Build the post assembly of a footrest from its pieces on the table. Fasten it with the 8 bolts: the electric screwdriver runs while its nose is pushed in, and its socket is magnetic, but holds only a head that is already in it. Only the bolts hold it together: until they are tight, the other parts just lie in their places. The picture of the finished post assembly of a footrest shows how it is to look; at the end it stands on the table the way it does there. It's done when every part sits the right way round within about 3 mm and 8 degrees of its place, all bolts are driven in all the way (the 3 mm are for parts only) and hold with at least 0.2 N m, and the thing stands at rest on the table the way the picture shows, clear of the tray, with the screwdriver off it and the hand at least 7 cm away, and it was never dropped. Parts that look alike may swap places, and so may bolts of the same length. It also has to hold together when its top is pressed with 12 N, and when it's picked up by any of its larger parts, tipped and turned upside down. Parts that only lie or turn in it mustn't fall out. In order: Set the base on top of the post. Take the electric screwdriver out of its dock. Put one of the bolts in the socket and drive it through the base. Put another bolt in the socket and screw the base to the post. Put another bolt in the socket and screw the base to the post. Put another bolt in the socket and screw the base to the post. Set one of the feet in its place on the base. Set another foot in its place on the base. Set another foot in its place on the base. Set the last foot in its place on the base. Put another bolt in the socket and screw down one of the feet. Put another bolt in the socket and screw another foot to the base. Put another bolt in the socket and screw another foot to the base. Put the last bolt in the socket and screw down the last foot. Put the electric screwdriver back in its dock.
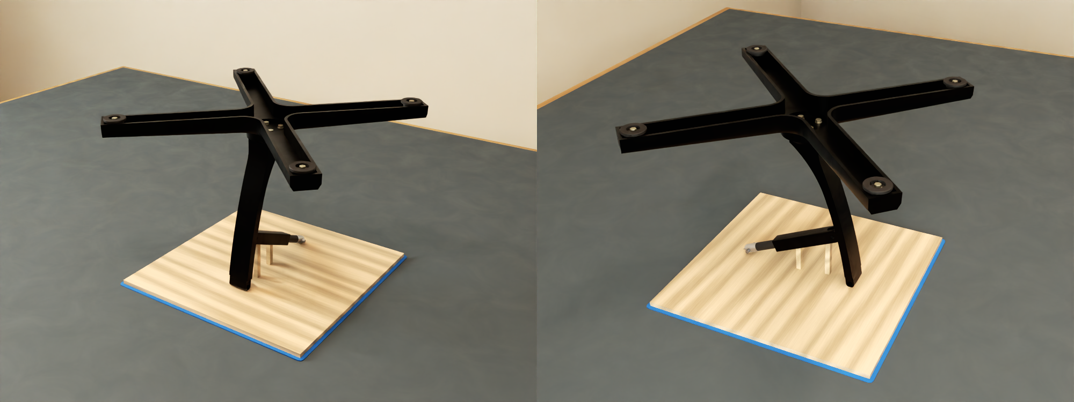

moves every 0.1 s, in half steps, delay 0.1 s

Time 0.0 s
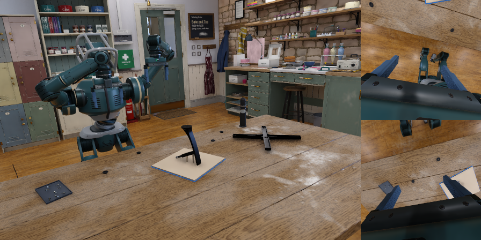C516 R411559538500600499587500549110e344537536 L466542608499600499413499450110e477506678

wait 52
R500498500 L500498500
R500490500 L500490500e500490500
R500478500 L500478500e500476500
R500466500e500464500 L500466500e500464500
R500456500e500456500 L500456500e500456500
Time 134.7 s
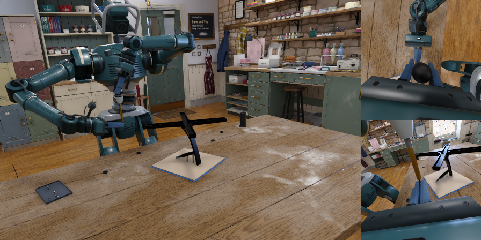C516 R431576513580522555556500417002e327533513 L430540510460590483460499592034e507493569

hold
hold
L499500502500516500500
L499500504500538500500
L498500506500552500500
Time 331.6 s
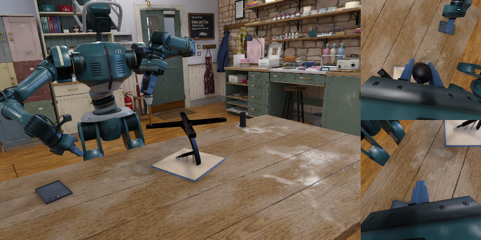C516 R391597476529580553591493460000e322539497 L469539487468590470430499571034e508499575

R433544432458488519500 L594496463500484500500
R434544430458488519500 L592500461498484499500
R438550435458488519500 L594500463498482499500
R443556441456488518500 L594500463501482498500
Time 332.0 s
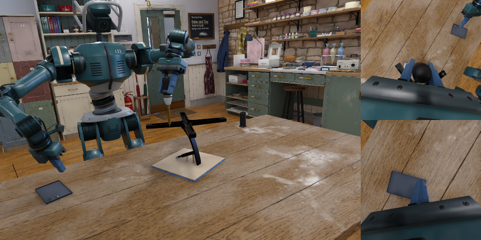C516 R377606461513595528595496470000e319537498 L489539479472590466422499563034e505500572

R454560451460490516500 L581502466500486500500
R464560461467492513500 L563508473498488499500
R475548473476494510500 L540512481498492499500
R487534487487496505500 L518512491
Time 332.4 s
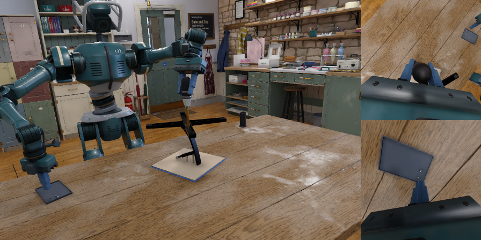C516 R368619452501600503598500478000e317539499 L505541472475590463416499555034e499501565

R496520495 L504510498
R500512500 L502508501
R502506501 L500506500
R502504501
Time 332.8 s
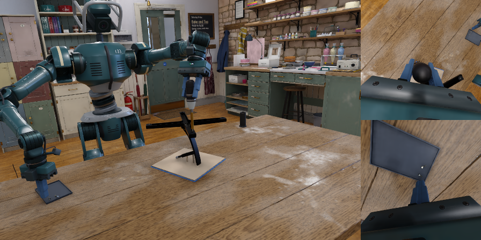C516 R367623450500600499598500479000e318540499 L506543472476590463416500554034e498502564

L499500502
hold
hold
hold
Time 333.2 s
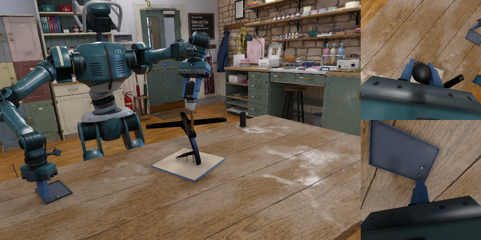C516 R367623451500600499598500479000e318540499 L506544472476590463416500554034e498502565

hold
hold
hold
hold
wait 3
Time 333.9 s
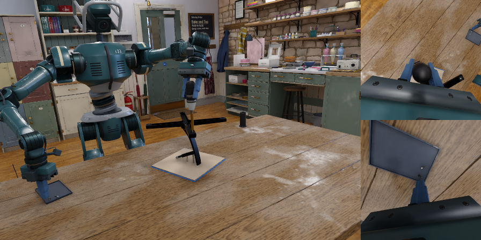C516 R367623451500600499598500479000e318540499 L506544472476590463416500554034e498502565

hold
L497498501
L496498502
L496500502
L498502503
L499504502
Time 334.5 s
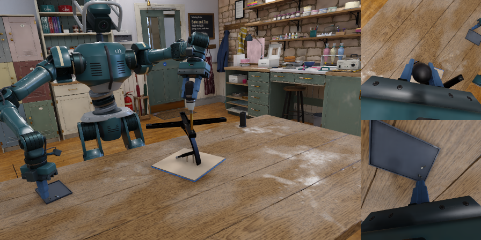C516 R367623451500600499598500479000e318540499 L506544472476590463416500554034e499503565

L500504500
L500504500
L500504500
hold
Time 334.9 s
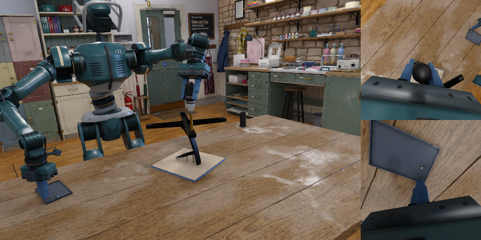C516 R367623451500600499598500479000e318540499 L505545472476590463416499554034e499503565

hold
hold
hold
hold
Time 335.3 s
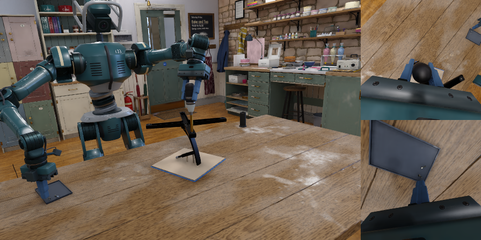C516 R367623451500600499598500479000e318540499 L506545472476590463416499554034e499503565

L500498500
L501502498
L501504496
L499504497
L498504499
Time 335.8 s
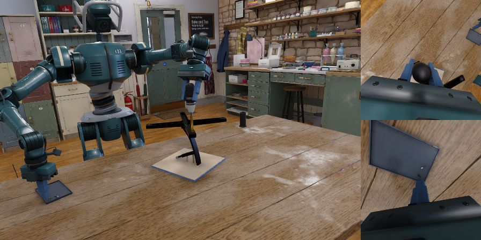C516 R367623451500600499598500479000e318540499 L506546472476590463416500554034e498504565

hold
hold
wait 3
L502504501
L501504503
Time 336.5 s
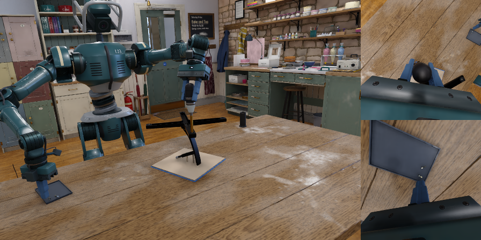C516 R367623451500600499598500479000e318540499 L506546472476590463416500554034e499504565

L499504504
L498504506
L500504507
hold
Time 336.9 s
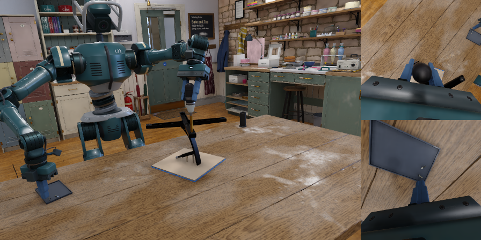C516 R367623451500600499598500479000e318540499 L505546472476589462416500554034e500504566

L501504506
L499504504
hold
hold
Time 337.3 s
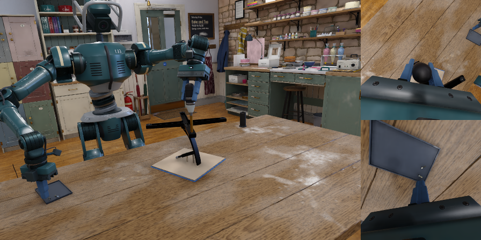C516 R367623451500600499598500479000e318540499 L505546473476589462416500554034e501504567

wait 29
R499502502 L499504502
R499504502499502502500 L499504497
R499508502499504502500 L501506496
R500510500 L501508496
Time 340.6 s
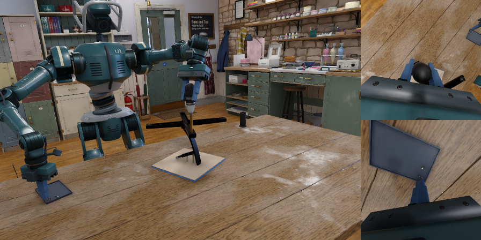C516 R367624451499600499597501478000e318540500 L505546472476590463416500555034e500504566

R500510500 L501512498
R500508500 L501514498
R500506500 L501514498
R501506498 L501516498
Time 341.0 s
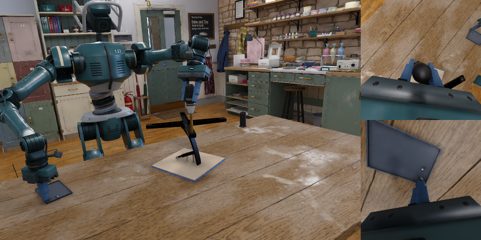C516 R367625451499600499597501477000e319541500 L506547472475590463416499554034e499504565

R501506498
R501506498
R501506498
hold
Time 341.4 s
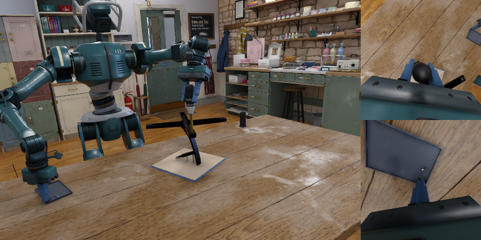C516 R367627451499600499597501477000e319542500 L505547472475590463416499554034e499504565

R500502500
hold
hold
R502502504
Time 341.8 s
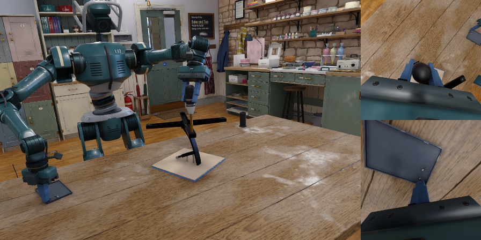C516 R366627451499600499597501477000e319542500 L505547472475590463416499554034e499504565

R503502507
R503500509
R504500512 L501512498
R504500515 L501514498
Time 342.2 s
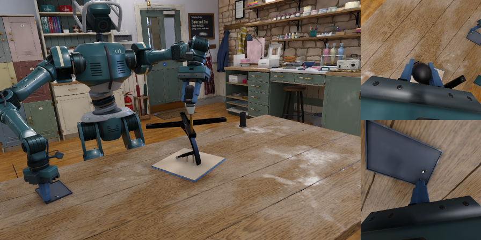C516 R367627453499600499597501477000e318542500 L505547472475590463416499554034e499505565

R502500511 L501516498
R502496504
R501488498
R500478493
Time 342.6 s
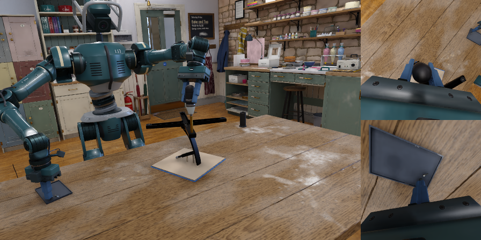C516 R367625455499600499597501477000e317541500 L505547472475590463416500554034e499505565

R500474490
R500476490
R499482494
R499492497
